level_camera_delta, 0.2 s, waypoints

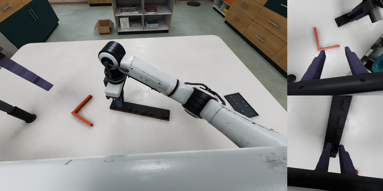R -112 452 267, -9 100 -1, -13 -2 -99, 22. L -334 280 233, 38 93 -2, 81 -34 -47, 56. Base. Camera 522, 0 83 56, 100 0 0

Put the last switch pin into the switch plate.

R494515499500508491478 L457491495513540515500 B500500500
